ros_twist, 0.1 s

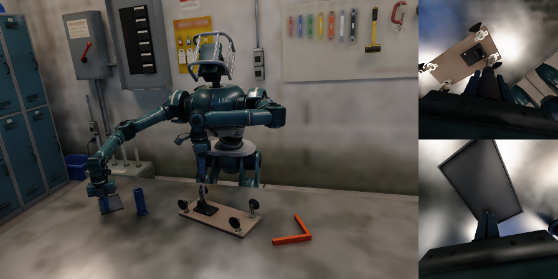R 594 -350 15, 0 0 -100, -49 87 0, 2. L 463 63 172, 2 -3 -100, -86 -51 0, 35. Base. Camera 1493 541 677, -87 -36 -32, -35 93 -10

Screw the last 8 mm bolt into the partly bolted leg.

right_twist: {linear: {x: -0.005, y: 0.006, z: 0.040}, angular: {x: -0.01, y: 0.01, z: 0.10}}
right_gripper: {position: 0.000}
left_twist: {linear: {x: -0.008, y: 0.003, z: -0.021}, angular: {x: 0.00, y: 0.00, z: 0.00}}
left_gripper: {position: 0.000}
cmd_vel: {linear: {x: 0.000, y: 0.000}, angular: {z: 0.00}}
